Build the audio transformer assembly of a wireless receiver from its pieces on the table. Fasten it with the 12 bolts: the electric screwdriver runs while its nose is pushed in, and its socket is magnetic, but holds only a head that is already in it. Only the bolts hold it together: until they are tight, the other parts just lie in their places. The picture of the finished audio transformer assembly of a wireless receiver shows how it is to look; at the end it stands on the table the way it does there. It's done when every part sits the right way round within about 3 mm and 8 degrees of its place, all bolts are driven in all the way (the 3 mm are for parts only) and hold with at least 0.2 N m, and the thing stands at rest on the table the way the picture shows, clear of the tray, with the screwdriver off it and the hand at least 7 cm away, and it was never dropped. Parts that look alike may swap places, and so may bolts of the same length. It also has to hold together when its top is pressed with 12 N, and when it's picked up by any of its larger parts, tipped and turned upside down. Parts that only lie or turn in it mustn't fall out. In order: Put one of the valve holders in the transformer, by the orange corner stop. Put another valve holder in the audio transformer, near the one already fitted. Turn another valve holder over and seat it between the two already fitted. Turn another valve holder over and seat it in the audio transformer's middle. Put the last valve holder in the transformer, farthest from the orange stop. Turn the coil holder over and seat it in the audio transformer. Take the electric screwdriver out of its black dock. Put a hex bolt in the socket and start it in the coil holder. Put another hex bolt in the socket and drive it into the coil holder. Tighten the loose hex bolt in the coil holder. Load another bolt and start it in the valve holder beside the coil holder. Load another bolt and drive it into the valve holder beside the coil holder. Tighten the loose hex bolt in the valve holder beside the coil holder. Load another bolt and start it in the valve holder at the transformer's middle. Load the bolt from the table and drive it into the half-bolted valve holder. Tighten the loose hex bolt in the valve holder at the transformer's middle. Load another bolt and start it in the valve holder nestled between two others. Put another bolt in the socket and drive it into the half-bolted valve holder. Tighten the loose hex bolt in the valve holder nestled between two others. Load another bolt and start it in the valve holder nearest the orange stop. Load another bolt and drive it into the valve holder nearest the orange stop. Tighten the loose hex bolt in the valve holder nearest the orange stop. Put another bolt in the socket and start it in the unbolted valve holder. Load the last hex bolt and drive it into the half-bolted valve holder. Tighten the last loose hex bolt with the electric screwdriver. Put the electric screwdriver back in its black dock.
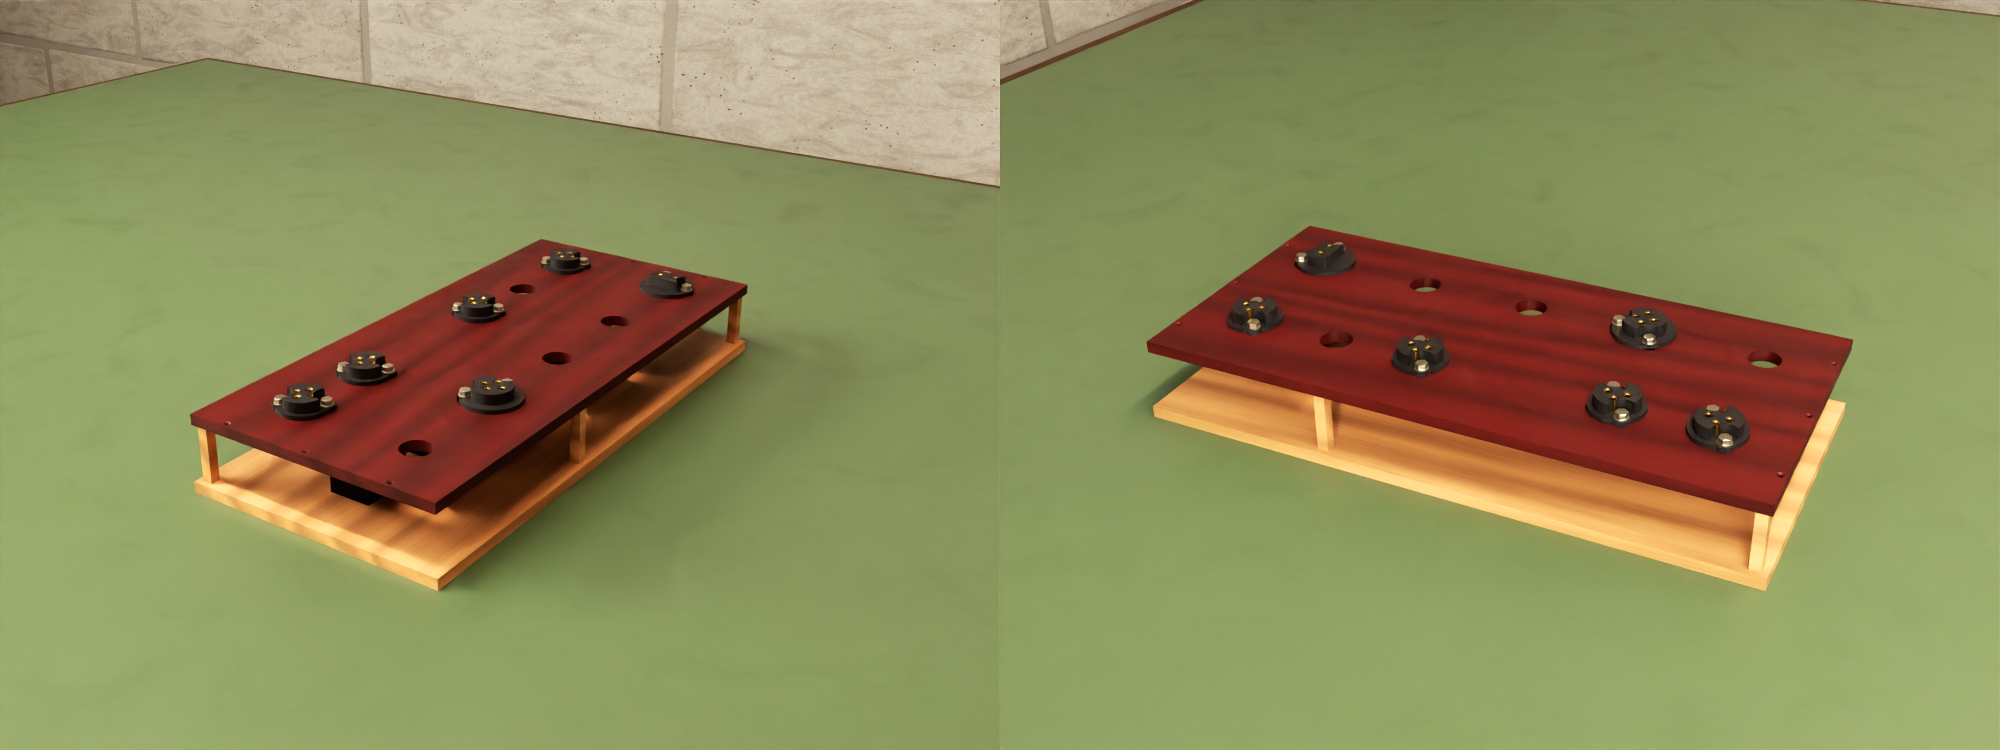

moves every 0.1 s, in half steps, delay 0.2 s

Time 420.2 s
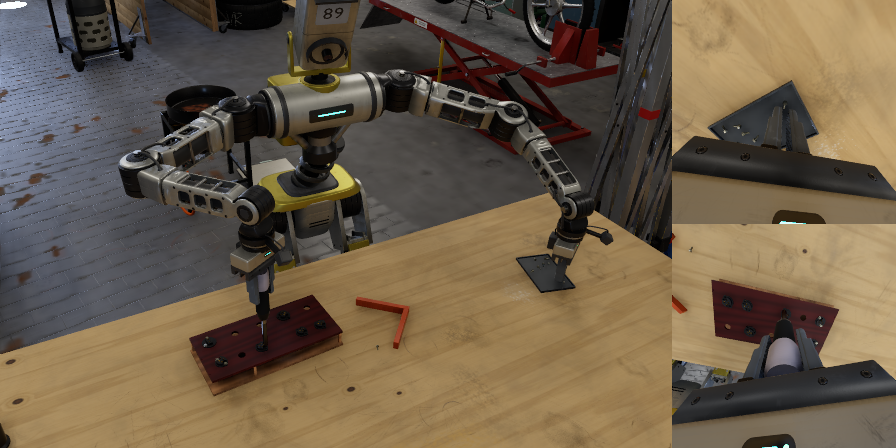C534 R459712503501600500443500418034e397661541 L642756575500600500449500414008e610672632

L499510498
R500502500 L502510499
R498506501 L501510502
R500508500 L500506500
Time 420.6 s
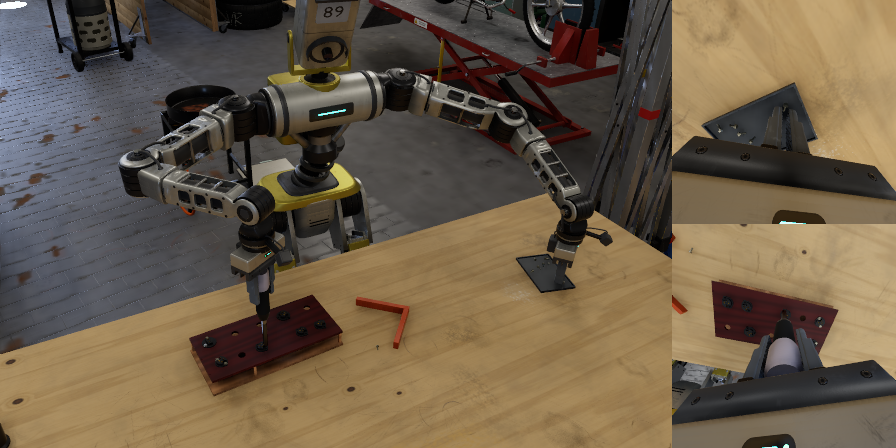C534 R459712503501600500442500418034e397660541 L642758575500600500456500410008e609673632

R500510500
R501510502
R499508503
R498504501
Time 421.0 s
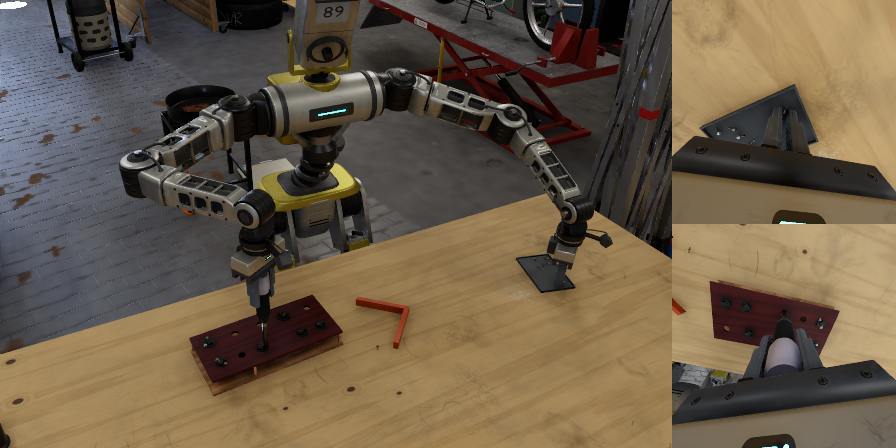C534 R459714503501600500442500418034e397661541 L642759575500600500456500410008e609674631

hold
hold
hold
hold
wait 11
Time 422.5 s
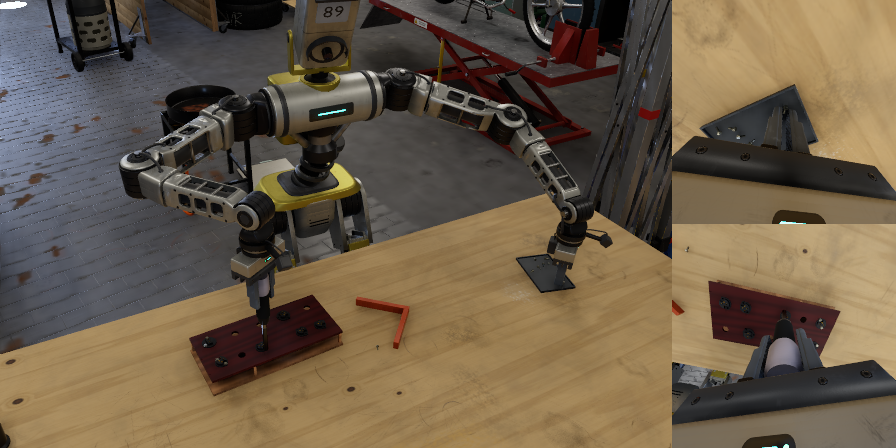C534 R459715503501600500442500418034e397661541 L642759574500600500456500410008e609674631

hold
hold
hold
hold
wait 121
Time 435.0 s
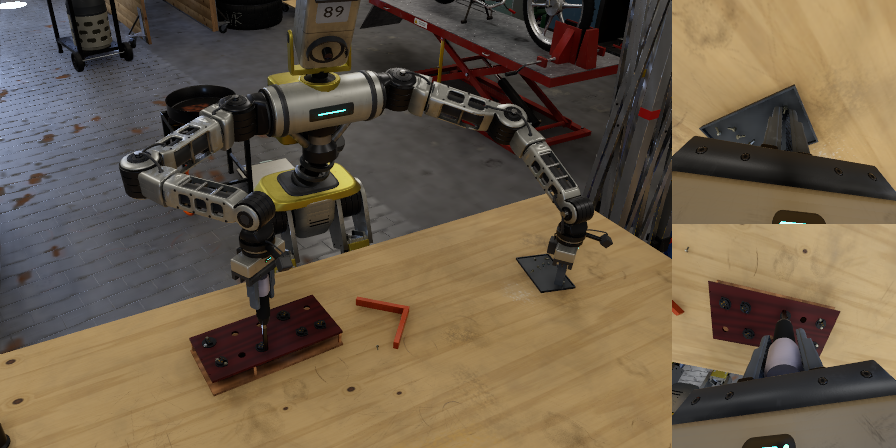C534 R459715503501600500442500418034e397661541 L642759574500600500456500410008e609674631

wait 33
L498500501500498500493
hold
L499500503500500500500
hold
hold
R499496503 L499494503
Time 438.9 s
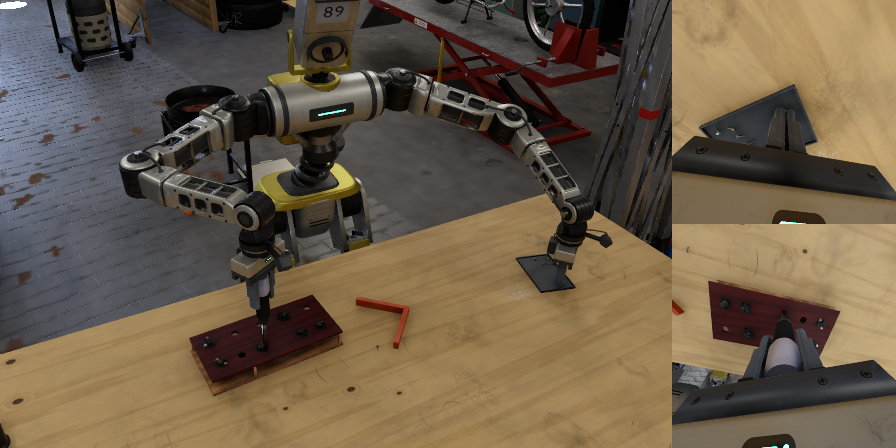C534 R459715503501600500442500418034e397661541 L642759574500600500456500410002e609674631

R502488504 L498484501
R507478505 L496470500498502501500
R518468509 L487462496497508504500
R533466517 L472456489496516509500
R551466526 L451458482494524514500
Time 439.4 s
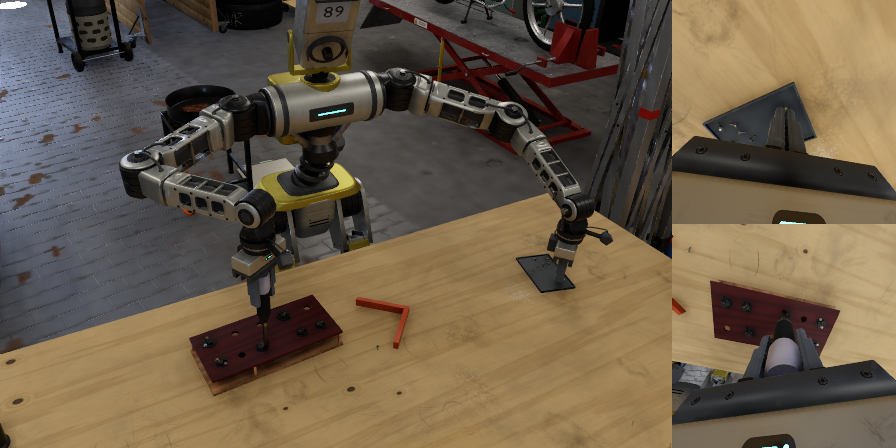C534 R460713503500600500443500418034e397661540 L641756574500600500456500410002e609672632

R564468535 L433466478488532517500
R574468541 L417478472484540521500
R578468544 L409486470480546523500
R581468545e563482475 L403490468478546522500
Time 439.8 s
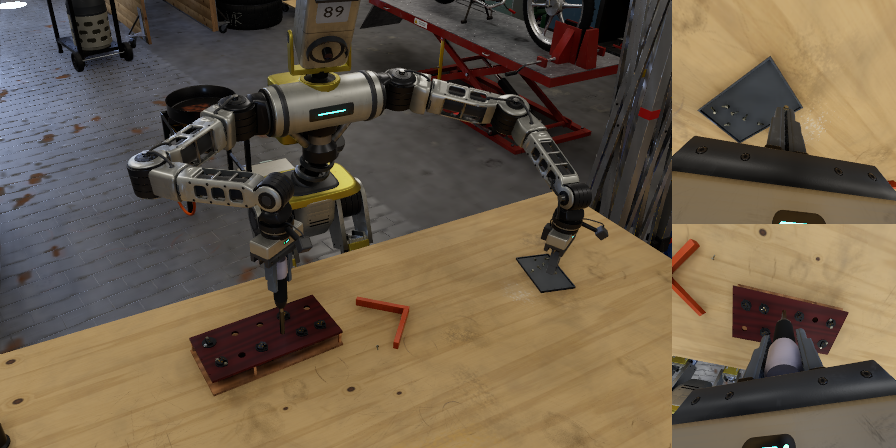C534 R470707508500600500443500418034e404659537 L632748571490599495441491420002e611669636

R585468545 L403490468475546522500
R587470544 L402488471472546521500
R584472543 L402488471470544520500
R579478541 L404492470469542518500
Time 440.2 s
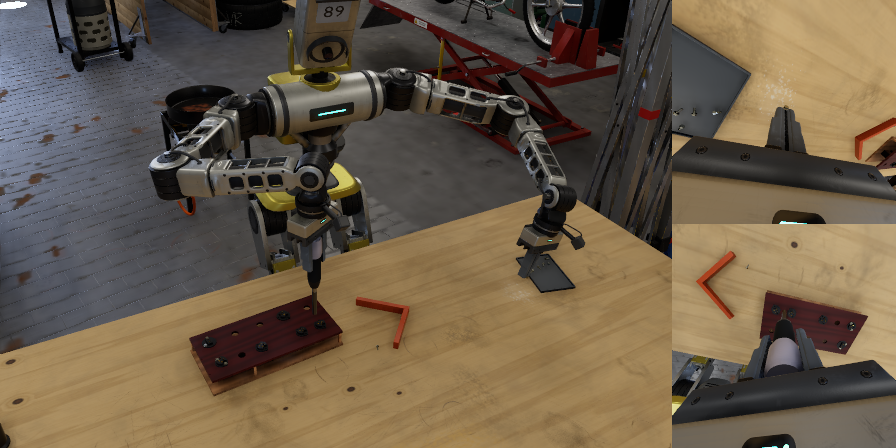C534 R488701518500600500443500418034e418657531 L611746564471595487421468447002e611670638

R573482539 L406494469466542517500
R564484535 L406494469463540516500
R552488528 L406494469462538514500
R538494521 L406490469461538515500
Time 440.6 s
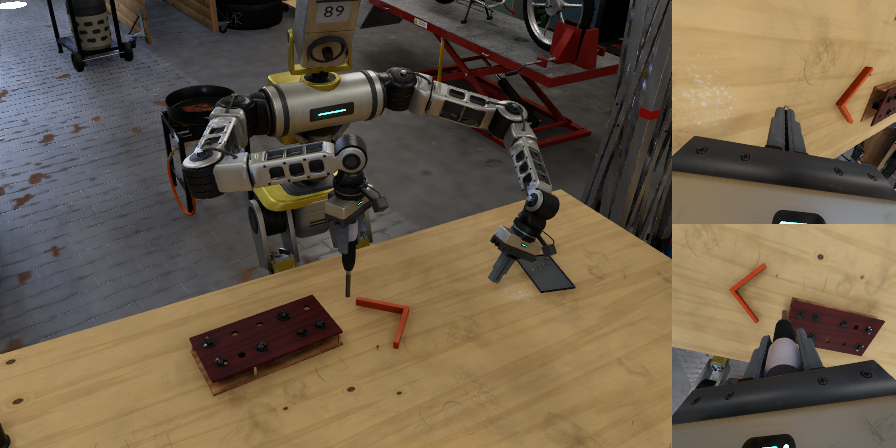C534 R506696526500600500442500418034e435654529 L591744556453585478415449485002e610674637

R521498514 L407486466458536514500
R507500510 L406486469455534514500
L407486471454532512500
L408488472452528511500
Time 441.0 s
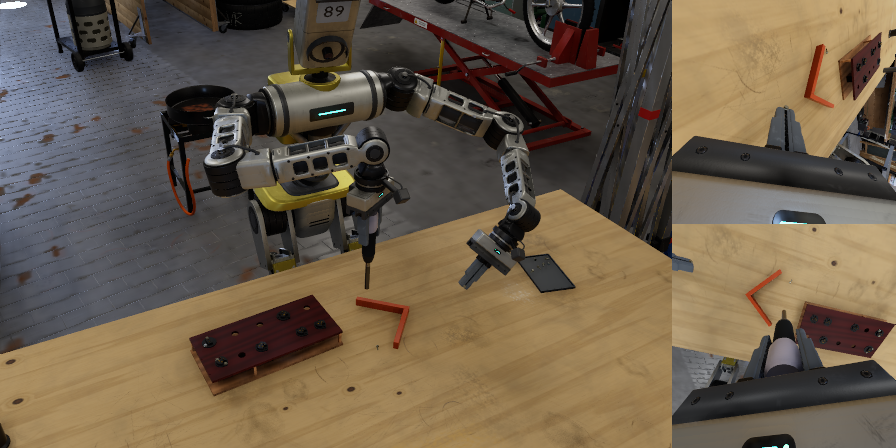C534 R515694530500600500442500418034e444653529 L571742548436572471423441525002e607681633

R499496503 L407490471451526509500
R499496503 L404488470451526509500e472544476
Re498492501 L403484468449524510500
L406486469448520508500
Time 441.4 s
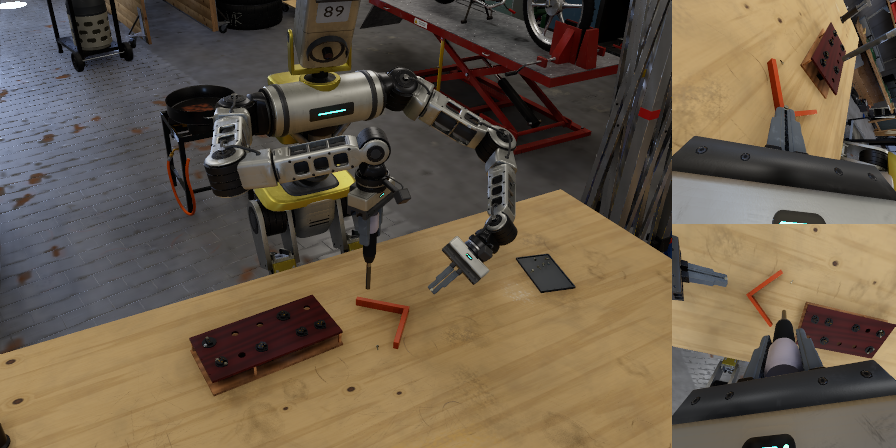C534 R515695530500600500442500418034e444653529 L550740541424554464437451560002e602690630

L410488472448518508500
L416486475450514507500
L426488477456510506500
L443490480466508504500
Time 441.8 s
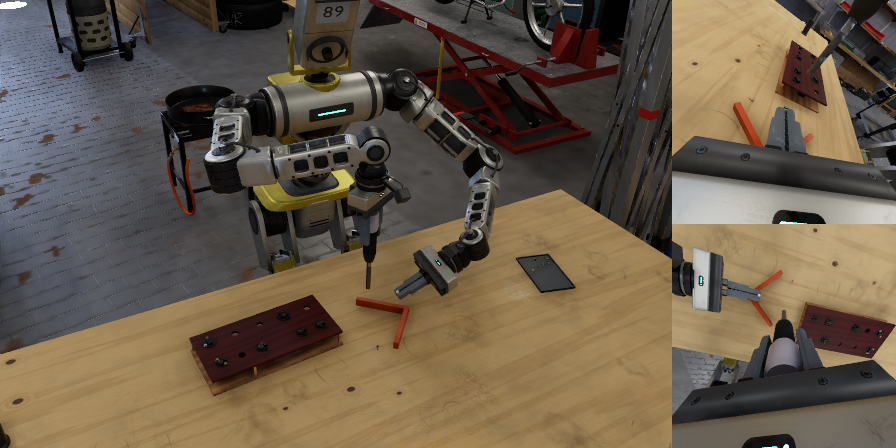C534 R515695530501600500443500418034e444652529 L530737534415534461451476584002e593701624

L462490486477506503500
L479492493486502503500
hold
hold
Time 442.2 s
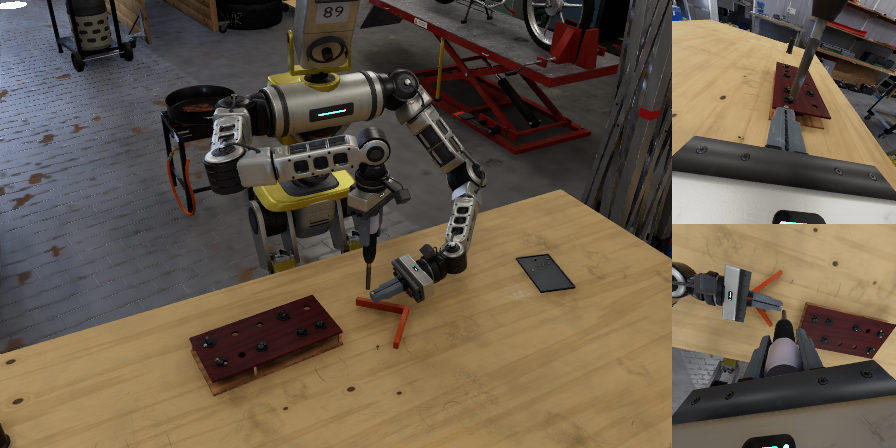C534 R515695530501600500443500418034e444652529 L517735530411521459458497591002e584709621

hold
L500494500
hold
hold
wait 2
